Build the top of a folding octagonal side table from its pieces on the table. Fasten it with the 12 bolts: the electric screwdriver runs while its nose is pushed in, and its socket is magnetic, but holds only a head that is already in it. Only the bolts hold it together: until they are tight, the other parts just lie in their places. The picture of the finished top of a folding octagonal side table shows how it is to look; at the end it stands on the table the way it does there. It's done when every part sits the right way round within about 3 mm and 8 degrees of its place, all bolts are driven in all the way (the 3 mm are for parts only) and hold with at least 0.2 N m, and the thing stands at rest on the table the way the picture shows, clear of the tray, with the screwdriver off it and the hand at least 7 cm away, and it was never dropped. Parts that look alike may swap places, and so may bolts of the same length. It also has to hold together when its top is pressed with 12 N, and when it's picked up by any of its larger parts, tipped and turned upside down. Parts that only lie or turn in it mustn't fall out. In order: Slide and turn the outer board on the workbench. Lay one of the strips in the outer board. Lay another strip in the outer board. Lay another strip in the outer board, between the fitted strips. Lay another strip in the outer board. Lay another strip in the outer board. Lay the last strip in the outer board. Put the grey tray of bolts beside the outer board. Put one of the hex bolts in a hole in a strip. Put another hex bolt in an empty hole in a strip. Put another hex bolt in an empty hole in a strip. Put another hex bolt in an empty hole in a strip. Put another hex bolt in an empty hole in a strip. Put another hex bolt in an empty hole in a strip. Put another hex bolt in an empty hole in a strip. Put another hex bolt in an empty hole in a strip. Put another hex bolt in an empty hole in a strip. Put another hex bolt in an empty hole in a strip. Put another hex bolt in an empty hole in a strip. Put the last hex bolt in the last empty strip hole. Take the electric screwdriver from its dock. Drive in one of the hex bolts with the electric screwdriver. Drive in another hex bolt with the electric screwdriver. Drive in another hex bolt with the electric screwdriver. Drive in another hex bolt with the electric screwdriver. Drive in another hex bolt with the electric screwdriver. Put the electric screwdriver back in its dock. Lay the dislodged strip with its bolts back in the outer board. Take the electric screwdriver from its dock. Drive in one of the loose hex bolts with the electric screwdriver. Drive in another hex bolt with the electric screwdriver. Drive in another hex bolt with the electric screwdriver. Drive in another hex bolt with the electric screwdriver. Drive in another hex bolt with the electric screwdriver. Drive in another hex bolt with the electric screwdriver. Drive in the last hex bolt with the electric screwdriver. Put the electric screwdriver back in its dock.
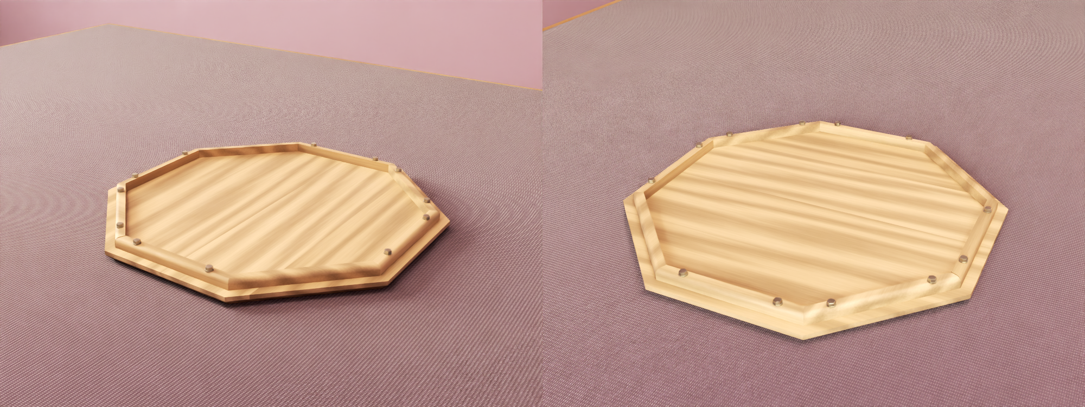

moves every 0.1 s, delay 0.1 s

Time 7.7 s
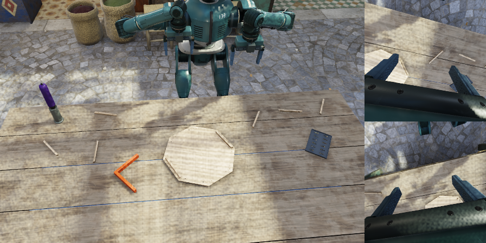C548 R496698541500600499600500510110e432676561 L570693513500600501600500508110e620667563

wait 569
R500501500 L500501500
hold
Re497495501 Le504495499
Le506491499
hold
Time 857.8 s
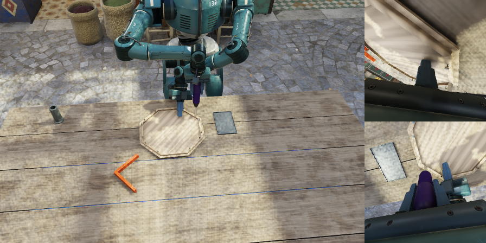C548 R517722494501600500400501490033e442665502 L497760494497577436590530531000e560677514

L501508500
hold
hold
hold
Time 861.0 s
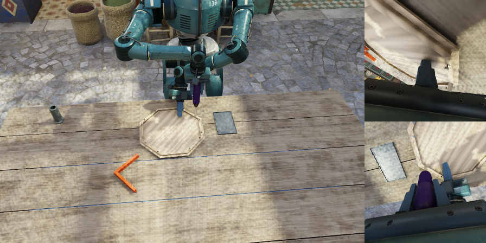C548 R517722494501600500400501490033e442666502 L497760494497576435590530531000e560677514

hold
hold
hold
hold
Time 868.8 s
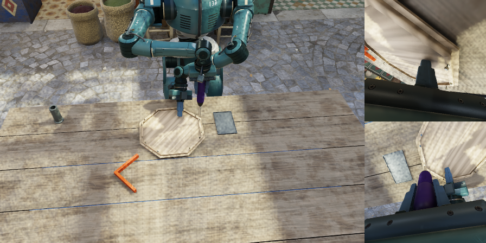C548 R521713487501600500400501490033e447661501 L497760494497576435590530531000e560677514

hold
hold
hold
hold
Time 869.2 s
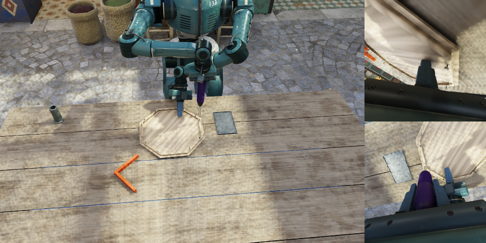C548 R521713487501600500400501490033e447661501 L497760494497576435590530531000e560677514

hold
hold
hold
hold
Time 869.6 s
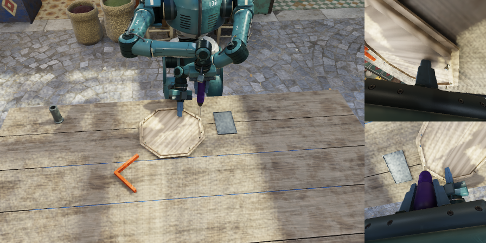C548 R521713487501600500400501490033e447661501 L497760494497576435590530531000e560677514

hold
hold
hold
hold
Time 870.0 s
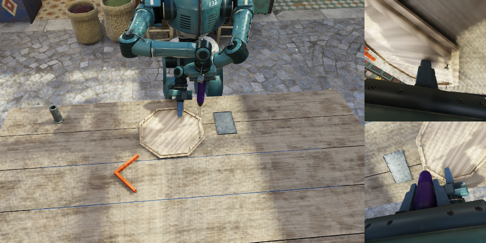C548 R521713487501600500400501490033e447661501 L497760494497576435590530531000e560677514

hold
hold
hold
hold
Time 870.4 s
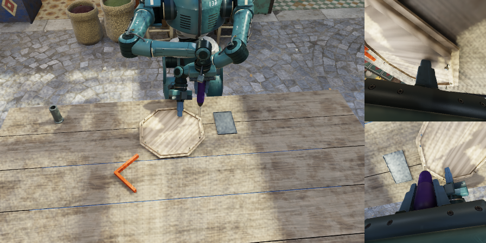C548 R521713487501600500400501490033e447661501 L497760494497576435590530531000e560677514

hold
hold
hold
hold
hold
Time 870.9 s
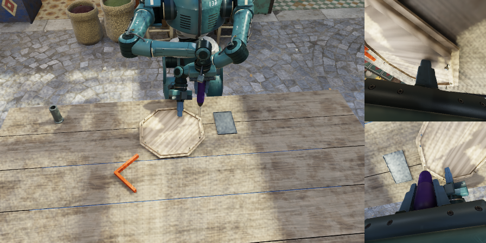C548 R521713487501600500400501490033e447661501 L497760494497576435590530531000e560677514

hold
hold
hold
hold
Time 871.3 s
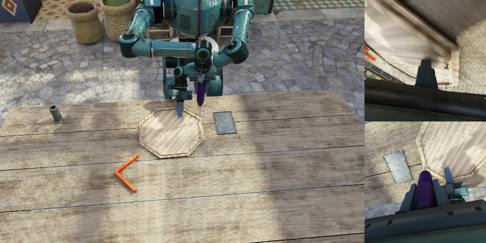C548 R521713487501600500400501490033e447661501 L497760494497576435590530531000e560677514

hold
hold
hold
hold
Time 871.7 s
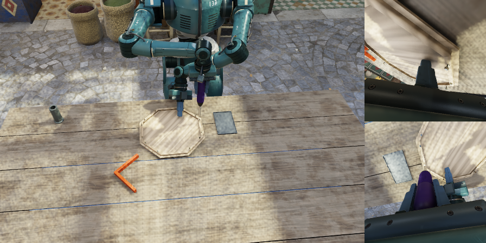C548 R521713487501600500400501490033e447661501 L497760494497576435590530531000e560677514

hold
hold
hold
hold
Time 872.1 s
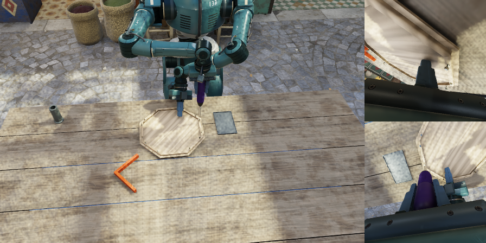C548 R521713487501600500400501490033e447661501 L497760494497576435590530531000e560677514

hold
hold
hold
R500501499
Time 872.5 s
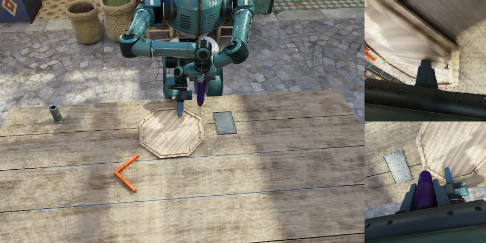C548 R521713487501600500400501490033e447661501 L497760494497576435590530531000e560677514

R501506499
R501510499
R501512499
R500511499
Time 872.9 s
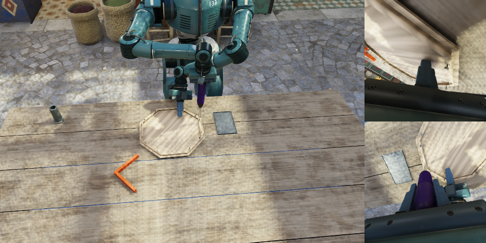C548 R522717486501600500400501490033e447663501 L497760494497576435590530531000e560677514

R500509499
R500506499
R500506499
R500506499
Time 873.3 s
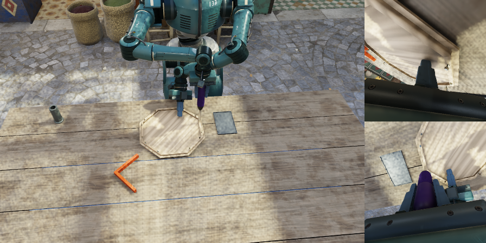C548 R522720486501600500400501490033e448664501 L497760494497576435590530531000e560677514

R499506498
R499508498
hold
hold
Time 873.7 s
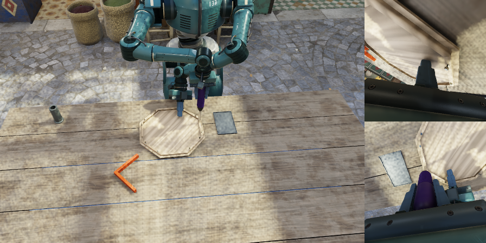C548 R522721486501600500400501490033e448665501 L497760494497576435590530531000e560677514

R500505499
hold
hold
R500505499
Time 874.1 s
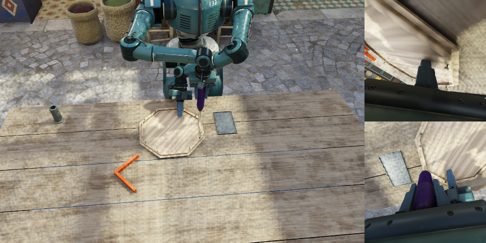C548 R522721486500600500400500490033e448665501 L497760494497576435590530531000e560677514

hold
R500506500
hold
hold
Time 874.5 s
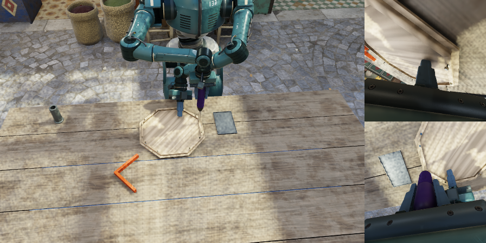C548 R522721486500600500400500490033e448665501 L497760494497576435590530531000e560677514

R500506499
hold
hold
R500506499
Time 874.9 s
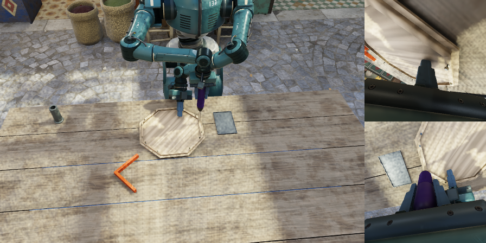C548 R522721486500600500400500490033e448665501 L497760494497576435590530531000e560677514

hold
hold
R500506499
hold
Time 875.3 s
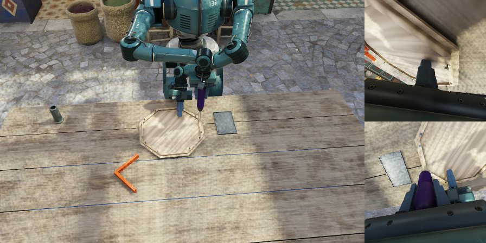C548 R522721486500600500400500490033e448665501 L497760494497576435590530531000e560677514

hold
hold
hold
hold
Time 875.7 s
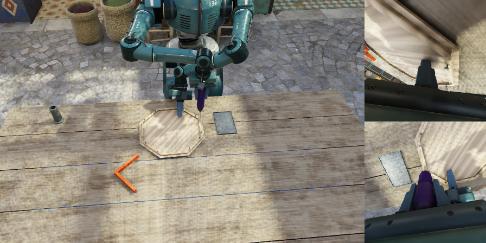C548 R522722486500600500400500490033e448665501 L497760494497576435590530531000e560677514

hold
R500506499
hold
hold
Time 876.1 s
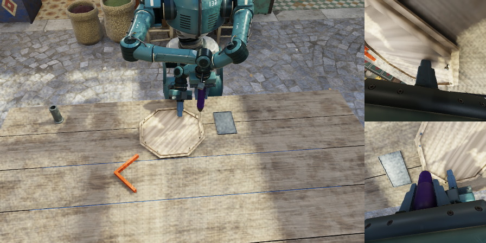C548 R522722486500600500400500490033e448665501 L497760494497576435590530531000e560677514

hold
R500506500
hold
hold
